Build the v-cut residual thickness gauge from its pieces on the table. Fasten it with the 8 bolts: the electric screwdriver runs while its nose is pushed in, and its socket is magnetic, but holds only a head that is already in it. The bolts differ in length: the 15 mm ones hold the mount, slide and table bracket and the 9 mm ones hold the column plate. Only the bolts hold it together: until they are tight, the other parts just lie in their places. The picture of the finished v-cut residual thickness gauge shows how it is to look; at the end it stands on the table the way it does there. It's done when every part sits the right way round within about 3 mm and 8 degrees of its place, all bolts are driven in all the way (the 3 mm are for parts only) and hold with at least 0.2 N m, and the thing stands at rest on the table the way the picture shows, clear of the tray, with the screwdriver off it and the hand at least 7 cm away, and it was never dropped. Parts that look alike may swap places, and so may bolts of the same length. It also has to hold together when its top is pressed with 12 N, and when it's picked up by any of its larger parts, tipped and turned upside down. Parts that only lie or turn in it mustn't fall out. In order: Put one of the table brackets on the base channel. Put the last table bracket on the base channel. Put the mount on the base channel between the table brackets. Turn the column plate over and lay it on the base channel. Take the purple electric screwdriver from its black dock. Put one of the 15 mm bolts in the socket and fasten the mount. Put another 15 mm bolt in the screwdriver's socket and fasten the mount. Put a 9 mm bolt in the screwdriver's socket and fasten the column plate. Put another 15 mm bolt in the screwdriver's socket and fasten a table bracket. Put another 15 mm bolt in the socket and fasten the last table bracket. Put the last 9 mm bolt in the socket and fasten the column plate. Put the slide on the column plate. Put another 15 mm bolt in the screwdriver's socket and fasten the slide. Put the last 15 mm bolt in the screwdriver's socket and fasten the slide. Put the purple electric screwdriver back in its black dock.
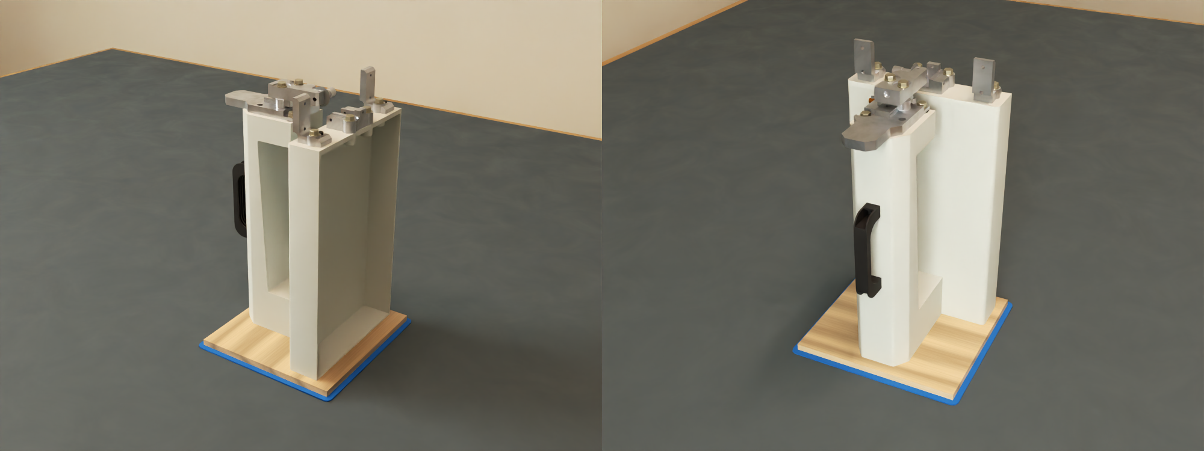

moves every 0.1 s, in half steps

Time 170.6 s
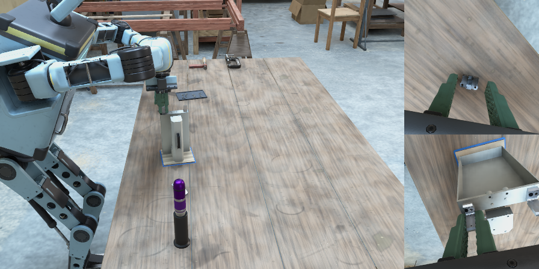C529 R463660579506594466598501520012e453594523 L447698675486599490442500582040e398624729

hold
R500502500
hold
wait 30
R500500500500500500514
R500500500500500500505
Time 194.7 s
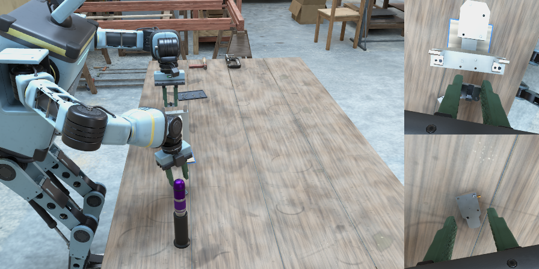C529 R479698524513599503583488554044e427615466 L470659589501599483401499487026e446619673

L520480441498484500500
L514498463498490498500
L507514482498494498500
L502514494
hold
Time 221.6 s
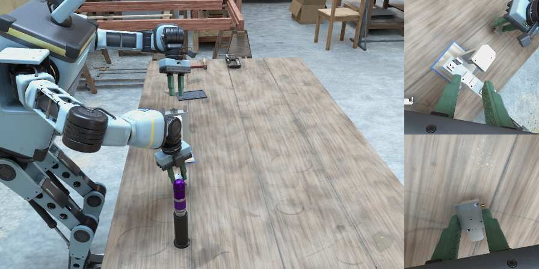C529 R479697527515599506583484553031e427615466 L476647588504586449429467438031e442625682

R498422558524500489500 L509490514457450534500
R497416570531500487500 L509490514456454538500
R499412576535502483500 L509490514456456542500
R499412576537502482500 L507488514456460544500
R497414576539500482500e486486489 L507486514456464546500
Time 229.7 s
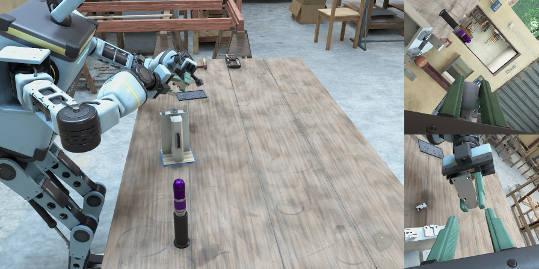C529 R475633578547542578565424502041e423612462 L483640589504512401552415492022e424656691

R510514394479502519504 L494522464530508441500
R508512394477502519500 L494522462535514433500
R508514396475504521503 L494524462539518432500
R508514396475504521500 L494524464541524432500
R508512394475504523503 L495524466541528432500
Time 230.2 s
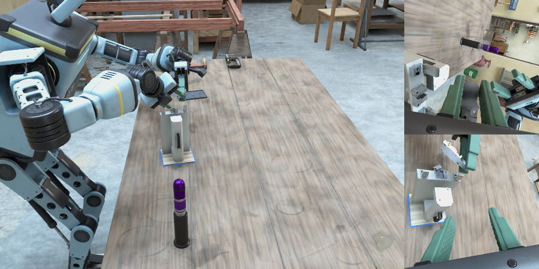C529 R477636549539564566578438514048e408606453 L481646579506541409492409459022e432647686

R509512392473504523500e474486489 L495522466539532434500
R508512394471504521504 L495520466541536438500
R511512392471506521500 L493518466540540442500
R511514390471506523500 L491522468542544444500
R511512388471508521500 L491520468542548448500
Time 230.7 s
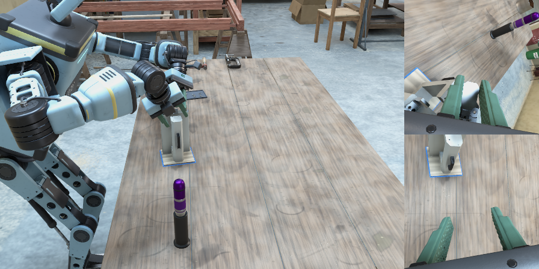C529 R479639523528583548588458522055e403604451 L479651570508565425437445446022e441635676

R511514388471508521503 L493520468542550452500
R511514388471508519500 L493522468538550458500
R511512388471506519500e510488504 L493524470536548463500
R511510390471506517500 L495528480527538475500
R510510394473508517500 L497528488517524485500
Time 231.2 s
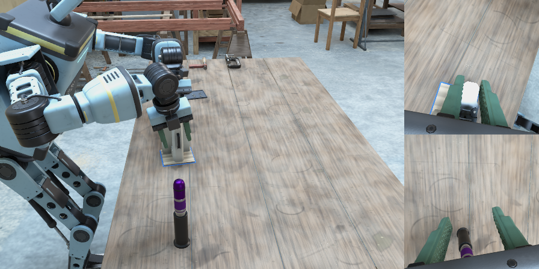C529 R482642491512597523595482525058e404602451 L477658561510585449403496475022e447625661

R510512394473508515500 L498520496508512492500
R510510394475506513500
R508512406480506511500
R507518424482504509500 L500500500
R506524448486502505500
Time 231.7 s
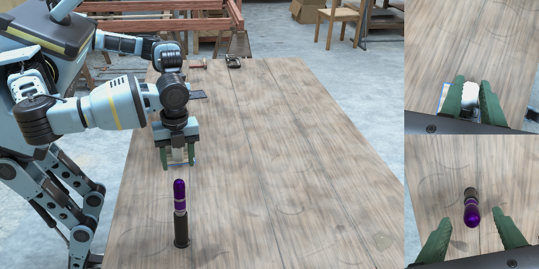C529 R483645467502600506598497522058e408602453 L477660561510587452402501480022e447625660

R503528472492502504500
R502520490
hold
R500502500
hold
hold
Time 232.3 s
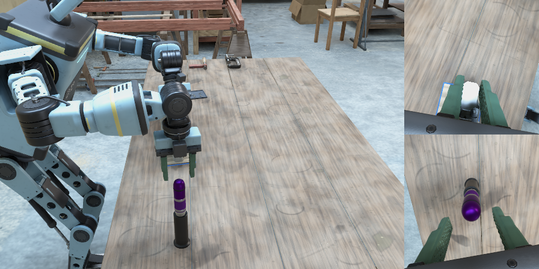C529 R484649462500600501598500521058e408603453 L477660561510587451402500480022e447625660

hold
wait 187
L500504500500498500500
L500508500500498502500
L500512500500496504500
L500512500
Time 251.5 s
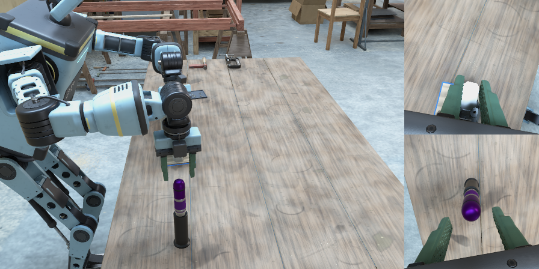C529 R484649462500600501598500521058e408603453 L477662561510587451402499478022e447626659

L500512500
hold
hold
hold
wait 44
L502502500500500500515
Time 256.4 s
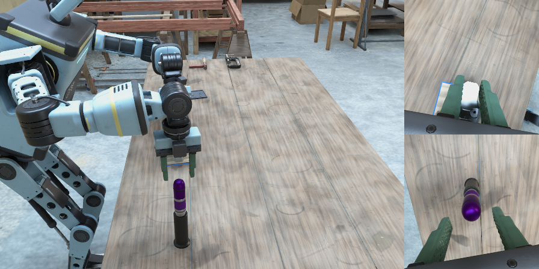C529 R484649462500600501598500521058e408603453 L477663561510587451403498478022e447626659

L502502500500500500506
L500502500
hold
L498496502
L500482506
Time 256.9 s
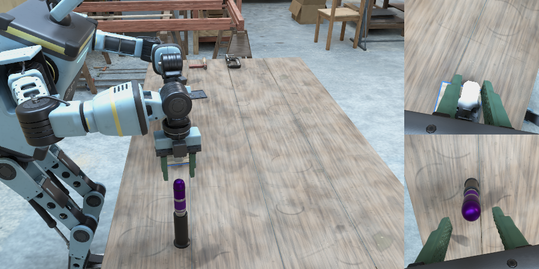C529 R484649462500600501598500521058e408603453 L477663561510587452403498478028e447626660

L500466510
L496460512
L496464510
L498480506
hold
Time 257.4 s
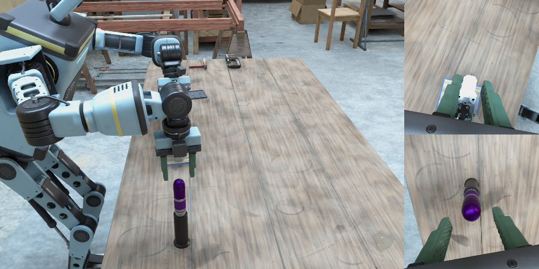C529 R484649462500600501598500521058e408603453 L477655563510587451403498478028e447622662

L500500500
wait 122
L500498500
L500490500
L500480504
L501480520502496502500
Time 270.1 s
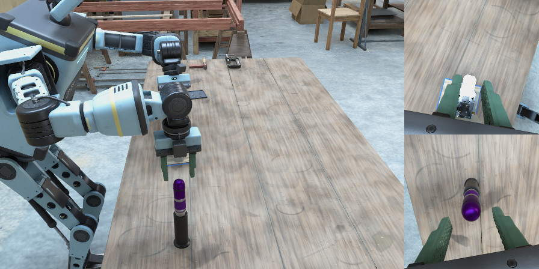C529 R484649462500600501598500521058e408603453 L477652564510587452403498477028e447621662

L502486540502494504500
L505488564502490506500
L508488584504486508503
L510490597506482510500
L510492600505480512497
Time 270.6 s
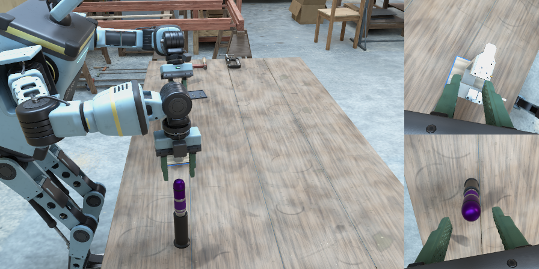C529 R484649462500600501598500521058e408603453 L479649585509589456407493465029e445620676

L512496605505478512500
L512502607507478514500
L512510607507476514500
L512518605507476512495
L510524604507474512500
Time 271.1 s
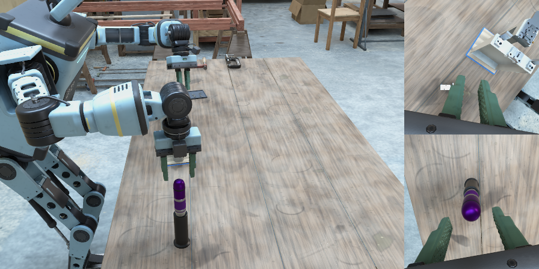C529 R484649462500600501598500521058e408603453 L482652613508593463418485445020e437619694

L508528604507474512497
L510532604507472512500
L512536603509472512500
L512538601509472512500
L512538599510470510495
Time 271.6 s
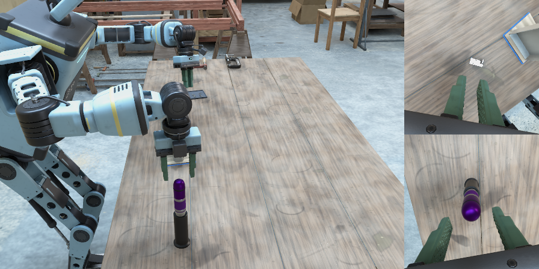C529 R484649462500600501598500521058e408603453 L484661640506596471437481425012e428621708

L512538599510470510500e470498537
Re500492500 L512536599510470510500
R500500500 L510536599510470508500
L510534599510470506497
L508546598510470508500
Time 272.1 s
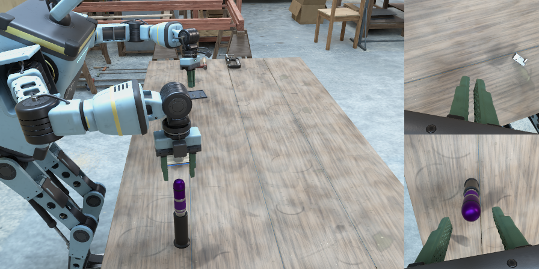C529 R484649462500600501598500521058e408602453 L487671667504598481462484409008e419621716

L512538599508472506500
L510538599510472506500
L508538598510472506500
L508536598510472504500
L510538599510472504500
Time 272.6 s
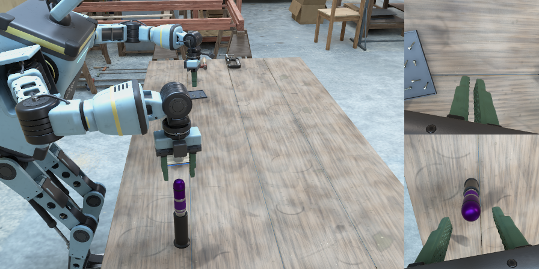C529 R484649462500600501598500521058e408602453 L490680691502599489486489402008e415622720

L512538597508474504500
L510536595508476502500
L510534595510476502500
L510534595508478502500
L510538585506480502500
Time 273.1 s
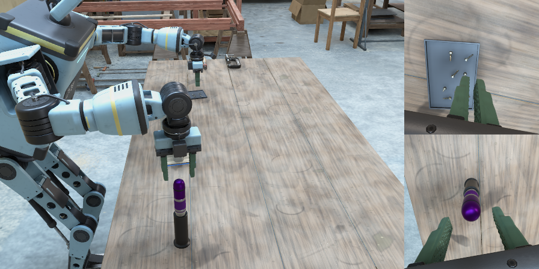C529 R484649462500600501598500521058e408602453 L493691719500600496511496401008e416625718

L507544570506484500500
L504544544506490500500
L503538522504494500500
L502524506
hold
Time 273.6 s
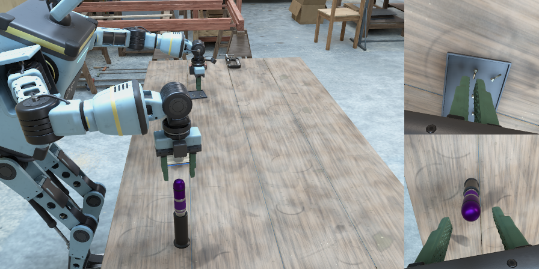C529 R484649462500600501598500521058e408602453 L493700728500600499518499402008e419629714

hold
hold
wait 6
R500504500
R500522500
R498544500
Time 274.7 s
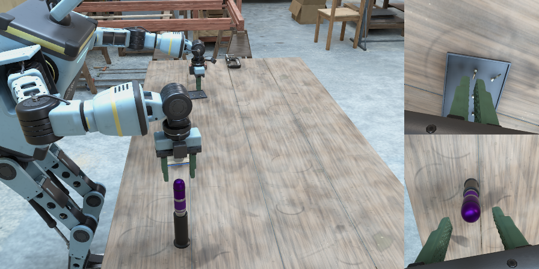C529 R484651462500600501598500521058e408602453 L493700728500600499518499402008e419628714

R498564500
R498574500
R498566500
R500552500
R500538500
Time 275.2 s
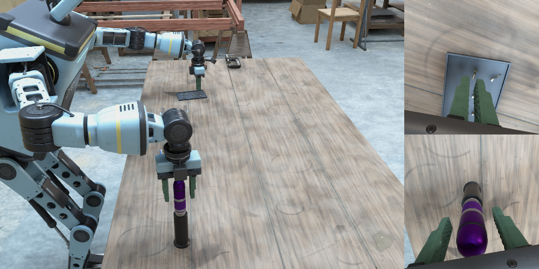C529 R484668462500600501598500521058e408607453 L493700728500600500518499402008e419628714

R498528500
R498516498
hold
hold
R500500500500500500460
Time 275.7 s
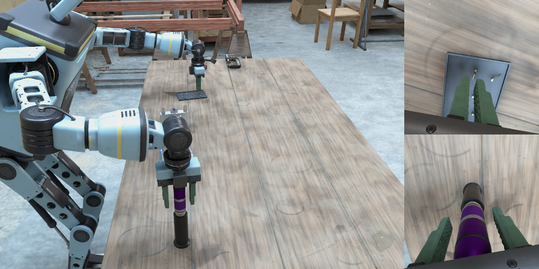C529 R483672462500600501598500521058e408608453 L493700728500600500518499402008e419628714

R500500500500500500460
R500500500500500500460
R500500500500500500461
R498500500
hold
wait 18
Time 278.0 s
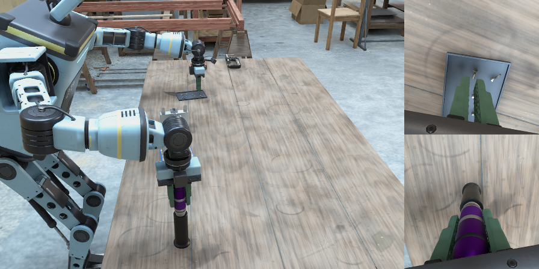C529 R484672462500600501598500521032e408608453 L493700728500600499518499402008e419629714

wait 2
R498490500
R498472502
R498446502
R502422502
R502414502
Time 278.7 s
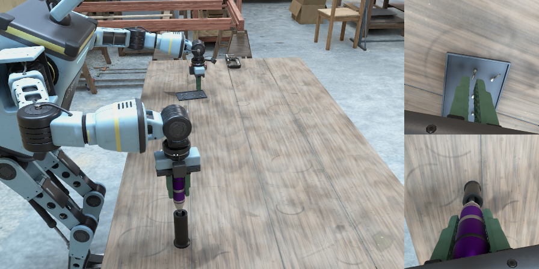C529 R483664462500600501598500521032e407606453 L493700727500600500518500402008e419628714

R504412502e504472504
R502420500 Le498500506
R502426498e506476504
R498442502
R499444512
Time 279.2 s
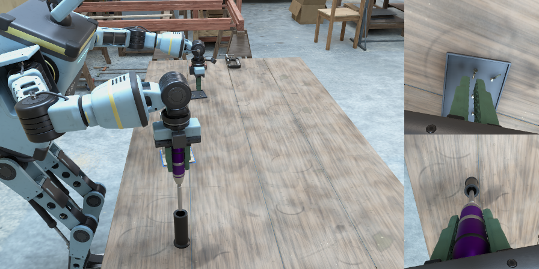C529 R484643462500600501598500521032e409600454 L493700728500600500518500402008e419628714

R493468534
R491472560
R488476584
R488478598
R488478604e519482513
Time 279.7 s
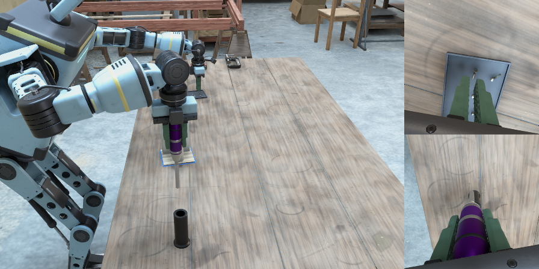C529 R481634479500600500598500521032e411598455 L493700728500600500518500402008e419628714

R488478604 Le498504506
R488480602e527480521
R484486599 L498504500
R488474602
R488484602
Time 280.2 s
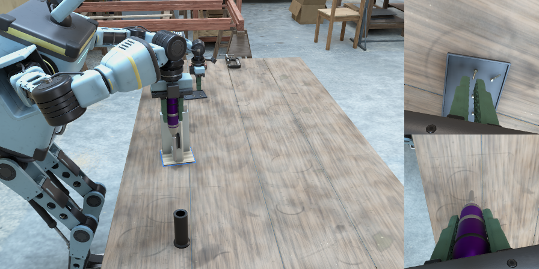C529 R478629506500600500598500521032e419593461 L493700728500600499518499402008e419628715

R490480604e540474540
R488478604
R484476603
R484474603
R484480601
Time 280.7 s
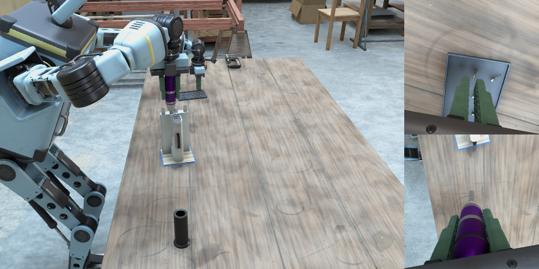C529 R474624534499600500598501521032e430586474 L493700728500600500518500402008e419629715

R486480601e539470562
R486478601
R486478601
R488480602
R488480602e529472579
